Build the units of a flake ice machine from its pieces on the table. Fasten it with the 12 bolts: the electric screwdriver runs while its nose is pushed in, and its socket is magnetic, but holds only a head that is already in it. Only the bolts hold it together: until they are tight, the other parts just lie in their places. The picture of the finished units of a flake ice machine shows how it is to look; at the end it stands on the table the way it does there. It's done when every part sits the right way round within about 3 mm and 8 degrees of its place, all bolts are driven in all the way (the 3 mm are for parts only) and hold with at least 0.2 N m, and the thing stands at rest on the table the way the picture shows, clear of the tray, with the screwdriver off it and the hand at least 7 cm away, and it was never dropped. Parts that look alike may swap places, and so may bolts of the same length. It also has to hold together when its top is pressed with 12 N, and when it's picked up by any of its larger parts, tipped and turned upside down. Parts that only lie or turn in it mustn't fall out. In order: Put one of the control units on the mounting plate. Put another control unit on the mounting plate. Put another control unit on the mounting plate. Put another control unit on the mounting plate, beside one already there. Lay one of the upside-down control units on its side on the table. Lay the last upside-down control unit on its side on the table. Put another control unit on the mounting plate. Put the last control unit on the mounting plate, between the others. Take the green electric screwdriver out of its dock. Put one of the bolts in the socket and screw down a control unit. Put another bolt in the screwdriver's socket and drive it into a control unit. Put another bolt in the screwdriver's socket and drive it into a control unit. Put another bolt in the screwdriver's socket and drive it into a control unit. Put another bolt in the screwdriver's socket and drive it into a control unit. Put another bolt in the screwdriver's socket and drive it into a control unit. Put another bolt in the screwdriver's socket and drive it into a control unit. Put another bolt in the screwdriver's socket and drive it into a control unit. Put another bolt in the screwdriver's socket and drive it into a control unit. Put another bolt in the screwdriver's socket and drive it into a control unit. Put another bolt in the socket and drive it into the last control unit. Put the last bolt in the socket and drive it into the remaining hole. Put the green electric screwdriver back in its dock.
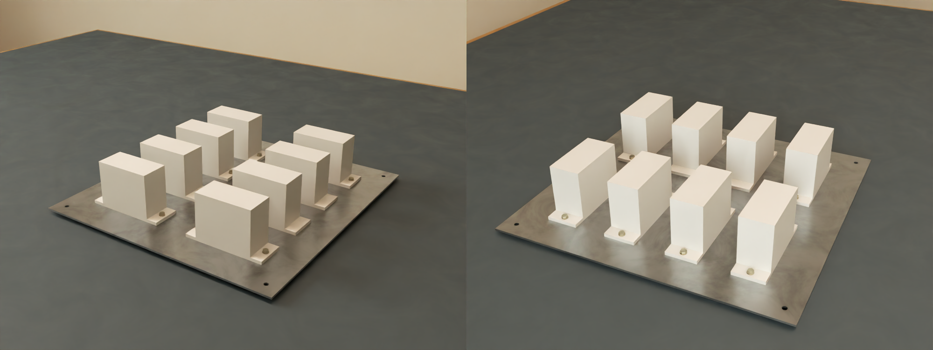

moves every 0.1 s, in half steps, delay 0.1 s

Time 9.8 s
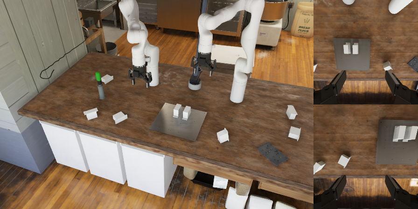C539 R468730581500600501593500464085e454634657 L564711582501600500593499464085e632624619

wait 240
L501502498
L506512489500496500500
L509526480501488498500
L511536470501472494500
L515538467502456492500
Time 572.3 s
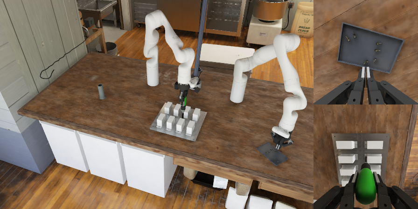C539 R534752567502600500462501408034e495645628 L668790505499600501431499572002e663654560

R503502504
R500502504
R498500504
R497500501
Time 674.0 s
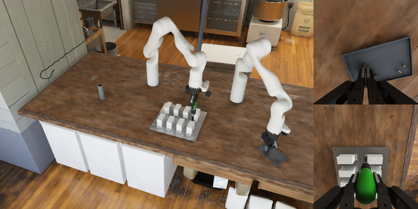C539 R550755561502600500462501408034e506653621 L654795507500600499523499403001e626658554

R497468501 L487460511502506501500
R499446502 L473448524501516503500
R500418500 L461458536501530507500
R504416500 L459476535502544510500
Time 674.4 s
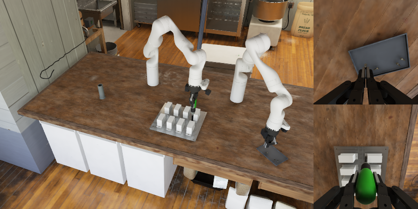C539 R549747561502600500462500408034e505650623 L651787511499600499516500401001e626651561

R508432506498500495500 L464488529502552513500
R516448513496500486500 L471492525501554514500
R517468516494500477500 L475494521499554515500
R516482513492500468500 L475496521497554514500
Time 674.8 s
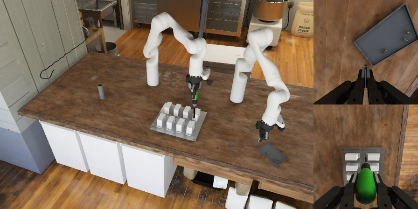C539 R552735563508600498462501407034e501645628 L644784516490599502479500402001e633647564

R514488512488500462500 L476494519494552515500
R518492514488500462500 L478494520494550515500
R518492514490500463500 L477494522494552515500
R516494513490500463500 L476494519494552515500
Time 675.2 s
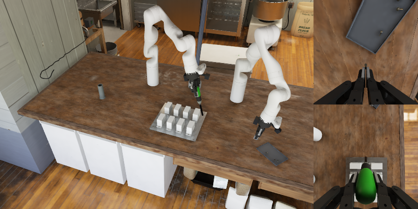C539 R555734565532594491463504407034e488638636 L638783520481598504444493418001e641645566

R514492512491500470500 L476494519493550517500
R511494513494500481500 L476494519491550518500
R509494509498500490500 L476494519489550517500
R503498504 L474494518489550517500
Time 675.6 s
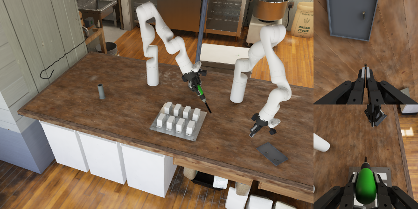C539 R559733568549586486464505407034e481636641 L633782524472596507419481445001e648645568

L476494519489550517500
L478494520486550518500
R502498501498500499500 L477492522485548519500
L477492522485548519500
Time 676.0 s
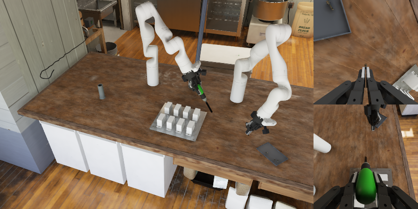C539 R559733568549586486464506407034e480636640 L628781528465593510408467479001e656645569

L477494522483548518500
L477494522482548520500
L476494519481548519500
L476494519480548521500
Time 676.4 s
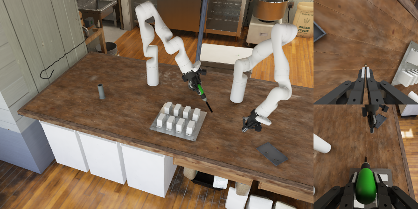C539 R559733568550586486464505407034e480636641 L623779532456589513412455516001e664646571

L474494520480548521500
L476494519478546520500
L474494518475546521500
L475494521474546523500
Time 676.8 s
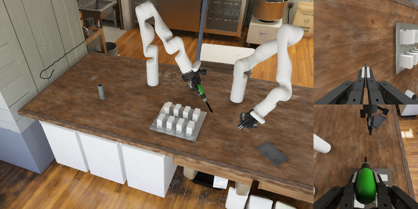C539 R559733568550586486464505407034e480636641 L618778536449585515431449552001e673648571

L474494523473546524500
L474494523472546523500
L474494523470548523500
L474494523469548524500
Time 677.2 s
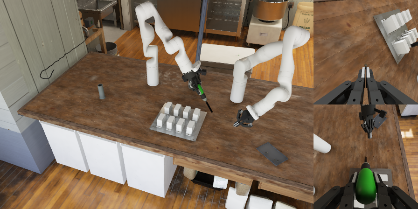C539 R559733568550586486464505407034e480636641 L612777541441579518462454580001e684653572

L474494523466546525500
L474494523465544527500
L471490525464546526500
L464488529463544528500
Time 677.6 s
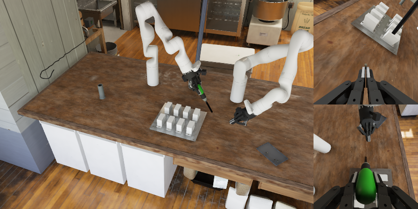C539 R559733568550586486464505407034e480636641 L607775546434572520499473596001e695661572

L453490534466538525500
L439492542474530520500
L431492540483518511500
L433494532493508505500
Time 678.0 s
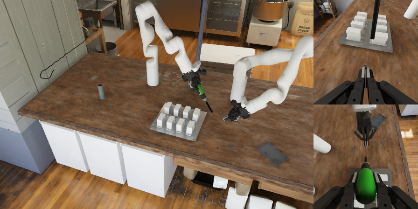C539 R559733568549586486464505407034e480636641 L596773554428566522527497596001e700668570

L446496521
L462498512
L479498505500498500500
L492498502
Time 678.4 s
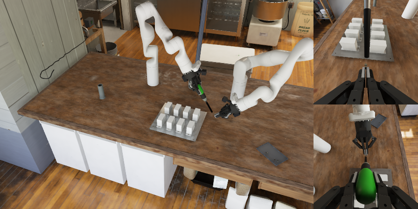C539 R559733568549586486464505407034e480636641 L586772558428565523529499596001e696668566

hold
hold
hold
hold
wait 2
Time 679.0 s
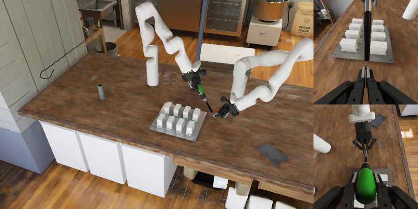C539 R559733568549586486464505407034e480636641 L586772558428565522528499596001e696668566

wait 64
R504502497
R505506496
R507510495
R506508494
R506508497
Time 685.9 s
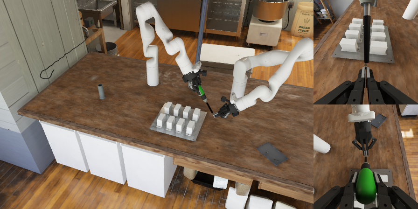C539 R560734568550586486464506407034e481637639 L586772558428565522528499596001e696668566

R504506497501504498500
R503504499508514498500
R502502501514522496500
R502502501516528495500
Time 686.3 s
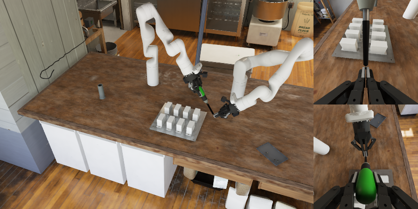C539 R561735567549586486458509410034e482637638 L586772558428566522528499596001e696668566

R501500503516532495500
R502500501518532496500
R502500501516530495500
R500500500517530493500
